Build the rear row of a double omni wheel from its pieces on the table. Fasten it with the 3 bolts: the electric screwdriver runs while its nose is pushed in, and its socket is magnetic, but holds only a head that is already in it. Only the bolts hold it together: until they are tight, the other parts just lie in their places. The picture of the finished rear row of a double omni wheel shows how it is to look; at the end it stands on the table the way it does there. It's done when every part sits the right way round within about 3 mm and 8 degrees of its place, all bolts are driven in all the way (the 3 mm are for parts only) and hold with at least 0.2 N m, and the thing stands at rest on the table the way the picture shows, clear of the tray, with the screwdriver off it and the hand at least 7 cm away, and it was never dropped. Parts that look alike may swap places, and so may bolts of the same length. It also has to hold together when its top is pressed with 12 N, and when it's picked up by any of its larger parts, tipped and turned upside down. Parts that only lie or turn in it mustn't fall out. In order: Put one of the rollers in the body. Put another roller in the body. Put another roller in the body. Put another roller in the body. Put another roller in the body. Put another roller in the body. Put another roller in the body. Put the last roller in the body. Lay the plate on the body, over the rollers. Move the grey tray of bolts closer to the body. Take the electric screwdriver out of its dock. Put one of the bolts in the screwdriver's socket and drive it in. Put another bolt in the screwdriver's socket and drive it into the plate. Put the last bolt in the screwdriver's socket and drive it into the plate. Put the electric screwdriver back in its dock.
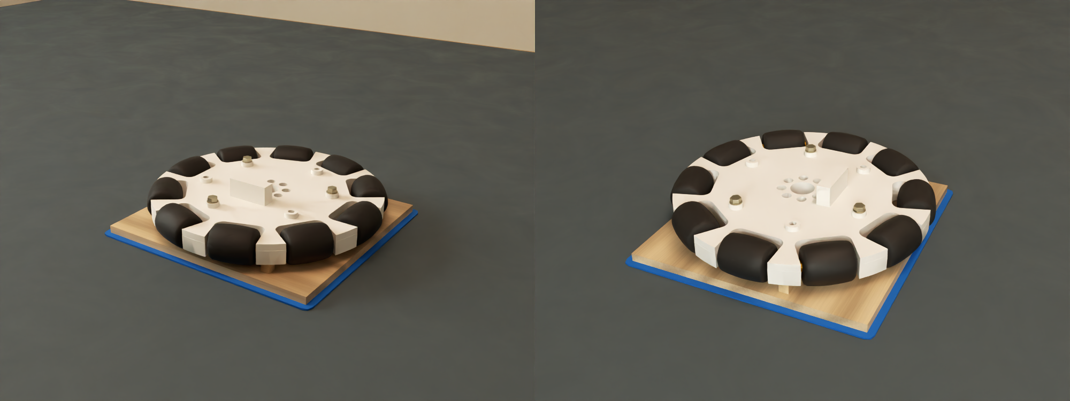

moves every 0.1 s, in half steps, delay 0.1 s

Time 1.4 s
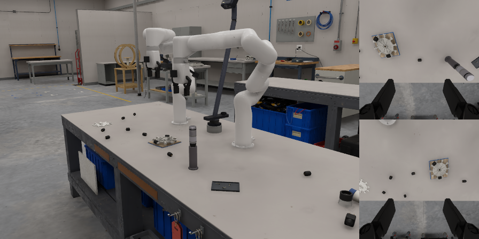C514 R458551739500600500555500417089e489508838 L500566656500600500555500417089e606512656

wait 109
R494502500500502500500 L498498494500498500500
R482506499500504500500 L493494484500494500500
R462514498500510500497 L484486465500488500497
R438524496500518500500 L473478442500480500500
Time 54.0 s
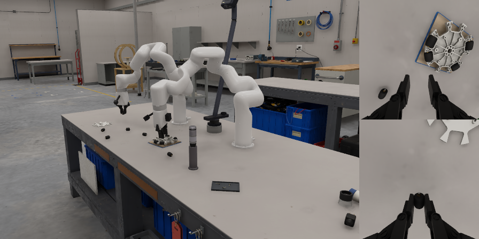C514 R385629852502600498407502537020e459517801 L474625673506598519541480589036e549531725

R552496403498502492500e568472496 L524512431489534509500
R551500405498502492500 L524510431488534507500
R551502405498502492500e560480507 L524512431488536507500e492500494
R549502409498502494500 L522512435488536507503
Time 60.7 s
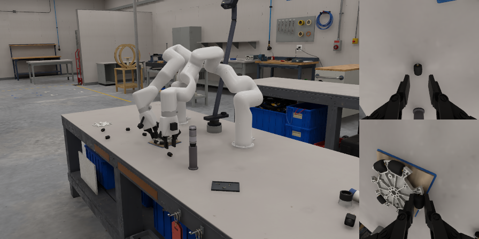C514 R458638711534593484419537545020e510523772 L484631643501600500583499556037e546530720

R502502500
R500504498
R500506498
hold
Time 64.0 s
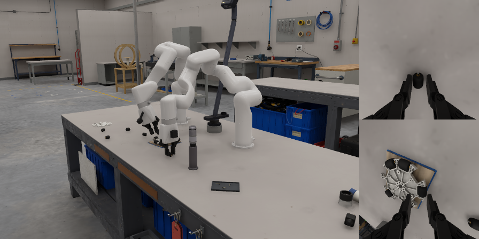C514 R458629711534593484419538545031e497514784 L484641643501600500580499560024e541533718

R498472502
R502486500
hold
R500500500
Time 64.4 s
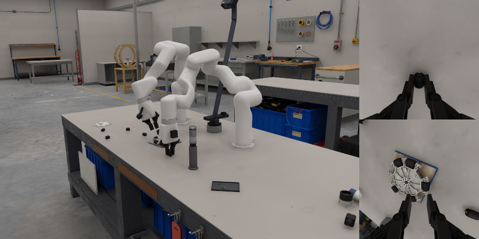C514 R458624711534593484419538545031e496511789 L484641643501600500580499560020e541533718

hold
hold
L500500500
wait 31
R494500504 L500494500e502502506
R483500511500500502500 L500480500500502500500
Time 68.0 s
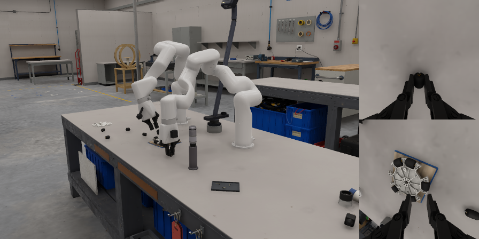C514 R457624711534593484419538545031e496511789 L484641643501600500580499560020e541533718

R463502524502498506504 L496460506500506496500
R442504537502494508500e496502496 L491440516500510492500
R423506550502492508500 L480444541501516488500
R411506557501492510497 L464464572503520484500e513504519
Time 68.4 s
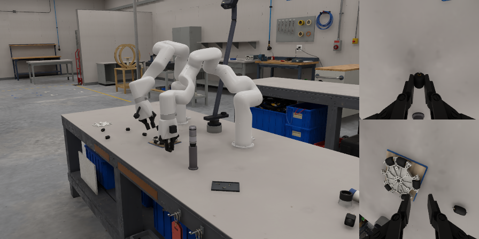C514 R450624716531594485417535544036e495511789 L483633645504600500583497556020e544531719

R405506559501492512500 L455488594503520482500
R411508559503490512500 L451498595503518484500e495520518
R406506563503492512500 L449498595503518488500
R406504561503492510500 L450500597505516486500
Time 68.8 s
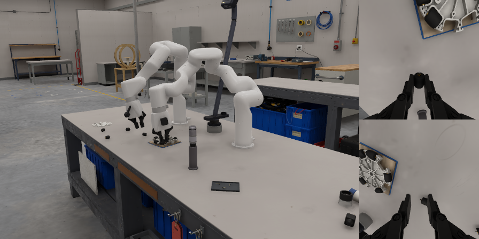C514 R431626729524596488412527539033e491512787 L474628662514599500589487544020e546533723

R404506561503492510500e478516473 L451496595505516486500e482522505
R409508559503492510500 L453496593505516488500
R408510561503492512503 L452500597505516488500
R404508563503492512500 L453502589505516486500e468532496
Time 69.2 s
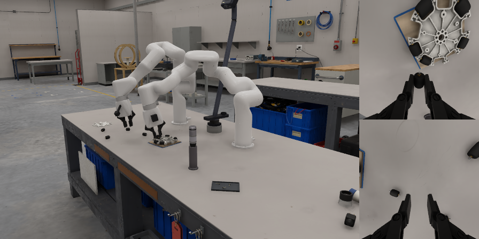C514 R411627742518598492408520533033e486515782 L464628683523597501592478533020e543537724

R406508561503490510500 L464512574507516486500
R406506561503490510500e459526476 L477524551507516486500
R406506561503492512500 L489532525507514488500
R407504559503492512500 L493534512507514490500
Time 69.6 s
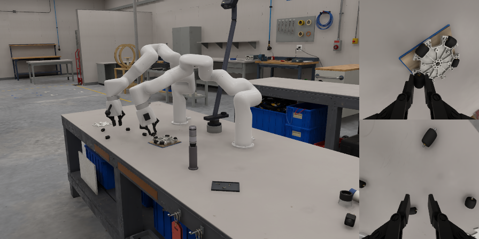C514 R390629756510599495404511527036e477520777 L456630699533594500592468521020e536544723

R413504557503492510500 L498524500504508494500
R421506552503492510505e456528492
R433506546504494508500
R452502531502496506500
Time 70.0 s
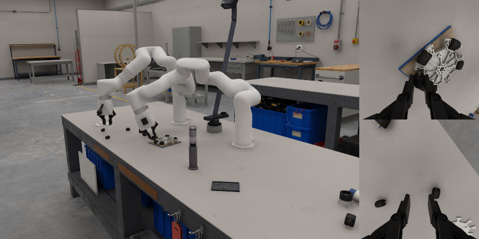C514 R371630768503600499402503521036e467526775 L456635700538593501592462513020e532548721

R473500515
R490502503500498502497
R498500502
hold
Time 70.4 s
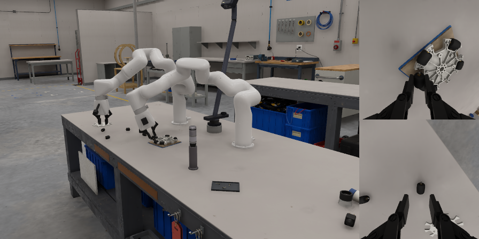C514 R364630772501600499402501519041e462529775 L456635700538593501592462513020e532548721

hold
hold
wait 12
L502502502
L504506504
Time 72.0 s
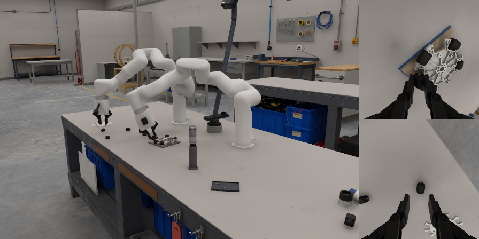C514 R365631772500600499402500519038e463529775 L456635700538593501592462513020e532548721

L504510504
L502512502
L500512500
L500510500
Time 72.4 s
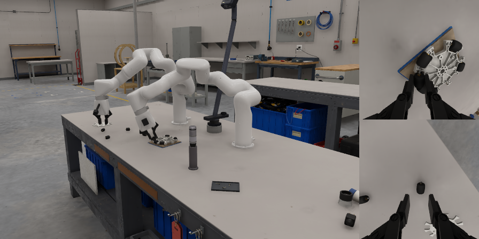C514 R365631772500600499402500519038e463529775 L456637701538593501592462513020e532548721

L500508500
L502508500
L502508502
L500500500
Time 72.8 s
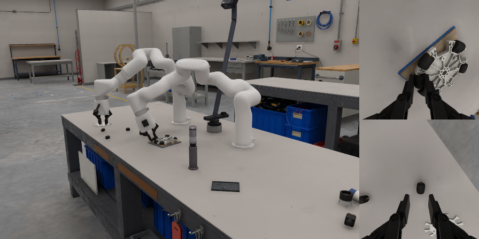C514 R365631772500600499402500519038e463529775 L456638701538593501592463513020e532549721

hold
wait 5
L500500498
L502504498
L502506496
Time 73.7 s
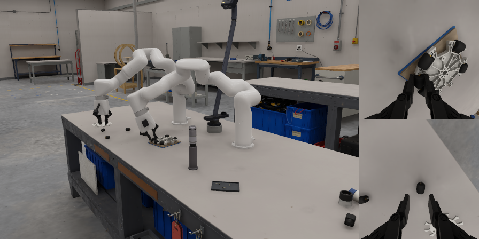C514 R365631772500600499402500519038e463529775 L456638700538593501592462513020e532549721

L500506496
L500506496
hold
L500504500
L500504504
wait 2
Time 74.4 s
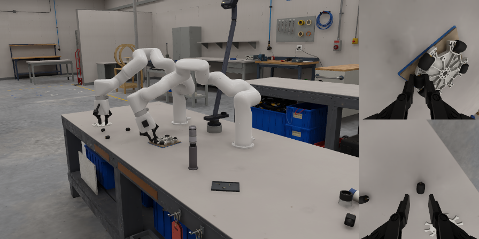C514 R365631772500600499402500519038e463529775 L456639700538592501592462513020e532549721

L500504502
L500506500
hold
L500504500
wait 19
R500502500 L500504500500500502514
R498508500500502500500 L500504500500500502511
R496516498500506500500
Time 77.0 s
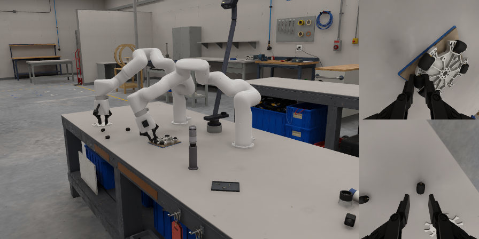C514 R365631772500600499402500519038e463529775 L456639700538593501592463513020e532549721

R496528498500508500500 L500496500
R496536496500506500500 L502484502
R498534500500504500500 L496466502
R498524500 L494456500
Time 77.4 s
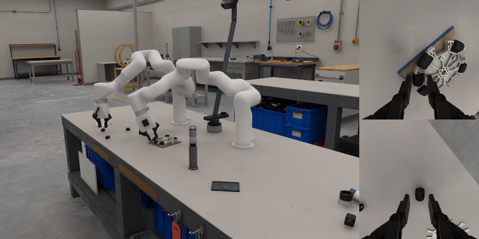C514 R364637772501600500403501524038e460531774 L457637701537593501592463513031e532548721

R498518500 L496446500
R500514500500500500462 L498446500
R500506502 L498458502e502492496
L500474500
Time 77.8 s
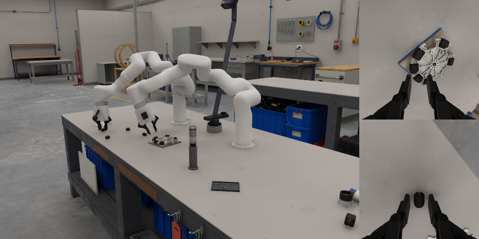C514 R363640772500600499403500524033e459533773 L456626701537593501592463513031e534543719

hold
R500500498 L500496500
hold
L500500500
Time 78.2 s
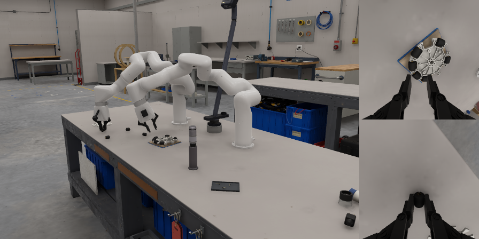C514 R364641772500600499403500524021e459533773 L456624701537593501592463513031e534543719

hold
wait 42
R500496500 L500500498500500500504
R500484500 L503496486498498500500
R502468500 L506490470498494500500
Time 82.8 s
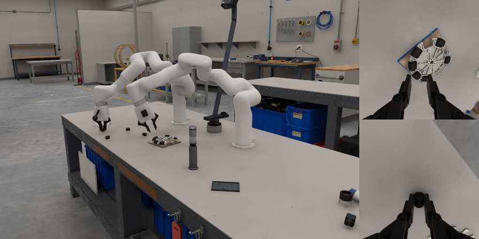C514 R364641772500600499403500524020e459533773 L456624701537593501592463513031e534543719

R514448493502502502500 L507482444496490504500
R533440482504504504500e552464503 L512476423496486504503
R558452459504504506500 L515468409494484506500e505480486
R583478449506506504500 L518466401494482506500
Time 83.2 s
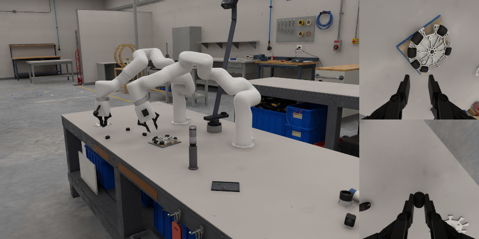C514 R367631770498600500403498526020e465528775 L457620690536593501591465520039e535540717

R593496441506504504500 L516466401494482506503
R591500443504504504500e574476502 L516466397494482506506e495488476
R593500447504504504500 L518470397494482506500
R597498443504504504500 L520470397494482506503
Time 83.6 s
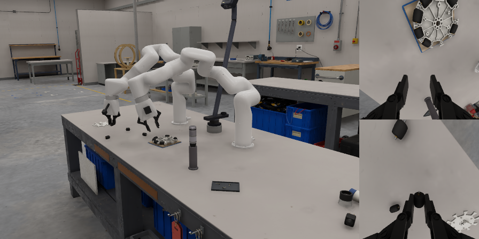C514 R385628759494600503405494529020e482520775 L461613668532595501589470534045e535536713

R595500445504504504500 L524470395494482504500e494490472
R591500445504504504500e565492512 L524472401494482506503
R589500445504504504500 L526476401494480506500
R594500439504504504500 L530474392494478506503e490494463
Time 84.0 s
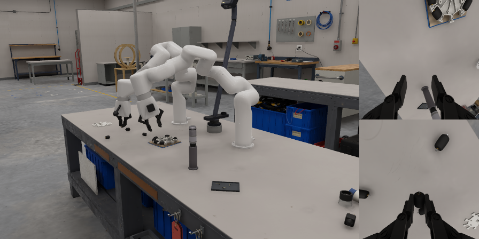C514 R405628747491599505406489532020e496517779 L465607647528596501585475547052e534534707

R593500441504506506500 L530476398494480506500
R593500441504504506500e564510506 L529480408496482506500e490498465
R594498439504504504500 L534478402496482506503
R591496441504504504500 L538480400496482506506
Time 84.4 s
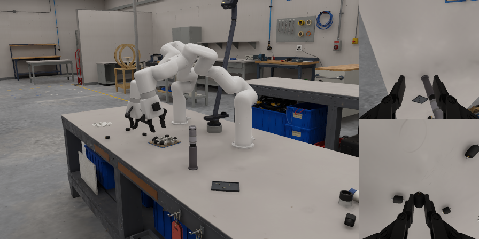C514 R426627734486599508408484535020e510517781 L471602624524597501577480560055e531533698

R591498443504504504500 L538486402496484506500e490502457
R591502447504504504500 L542490402496484506503
R593500445504504504500e552522503 L548496403496482506500
R589500445504504506500 L547496405496482506500
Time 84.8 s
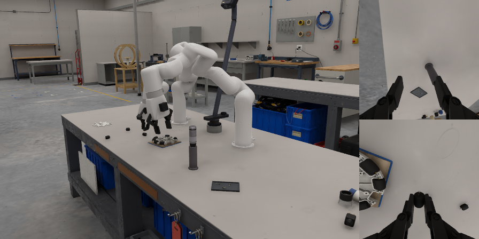C514 R446627721483598511409480538020e522520783 L480599602520598502569485570065e529533688

R591502441502504504500 L549500409496482506503e493508452
R591504441502504504500 L555502409496480506506
R591500441502504506500 L559504411496480506500
R591498443504504506500e537532492 L561512413498480506504e501510448
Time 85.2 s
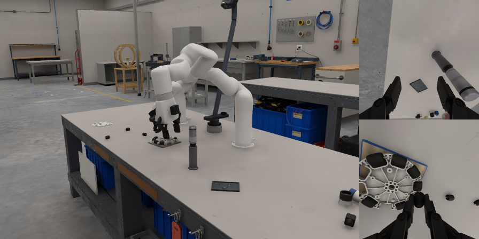C514 R465627709480597513412476540020e531525782 L491598582516599501559490580071e528534677

R587502449504504504500 L565520422498480508500
R583510453502504504500 L574526424496478508503
R560520465502504506500 L582528431496478508500e504508460
R535530480504504506500 L581538443498480506503
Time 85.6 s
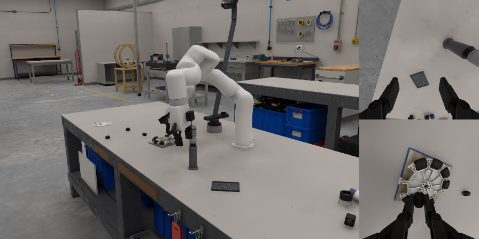C514 R484628698476596516414471542020e538532780 L505602564511599501546494589079e529535666

R515532491502504504500 L585546451498478506500
R506526496500502502500 L589550457498478508503e506510468
R498514500500502502500 L588554471498480508500
R498504500 L587556481498480506500
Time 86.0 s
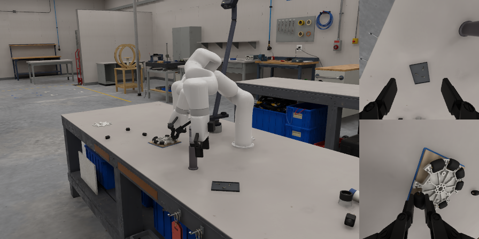C514 R489634695473595518416468544020e540537777 L521610554506600502533496594083e530538658

L585554485498480504503
R500500500 L566552494500486504500
L546540497500490504500
L532524498498492502500e496508494
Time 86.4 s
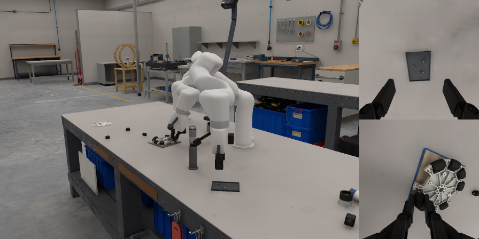C514 R489635695472594518417467544020e540538777 L540623550501600502519498598088e531539653

L510510499
hold
hold
hold
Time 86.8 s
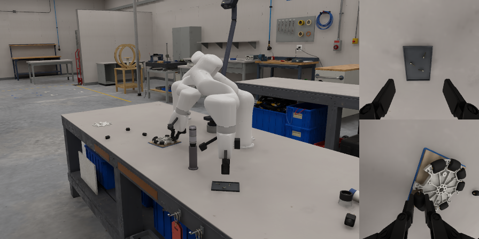C514 R489635695472594518417467544020e540538777 L544626549501600501516499599088e531540652

hold
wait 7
R500504498
R502508498
R500512500498500500500
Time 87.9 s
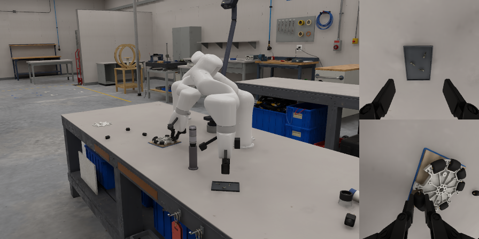C514 R489635695472594518417467544020e540538776 L544626549501600501516499599088e531540652

R498512500
R498510500e506508498
R500508498
R502506500
